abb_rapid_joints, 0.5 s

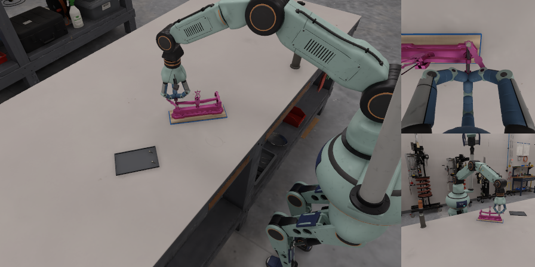R joints -10 52 61 -2 58 -6, 618 111 79, -1 0 -100, 96 28 0, 2, tips 0 -9 132, 8 4 132, -7 4 132. Torso joints 253. Base. Camera -14 779 836, 42 -55 -73, -80 -60 -1
MoveAbsJ [-9.7,52.4,61.1,-1.5,57.7,-6.2], vmax, fine, tool0;
g_MoveTo 1.6;
Set_thumb [0.0,-9.3,131.8];
Set_index [7.8,4.3,131.7];
Set_middle [-7.2,3.9,131.9];
Set_torso [253.1];
Set_base [0.0,0.0,0.0];

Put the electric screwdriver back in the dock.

g_MoveTo 2.4;
Set_thumb [0.0,-9.3,132.7];
Set_index [7.8,4.3,132.6];
Set_middle [-8.3,4.9,132.8];
Set_base [0.0,0.1,0.0];
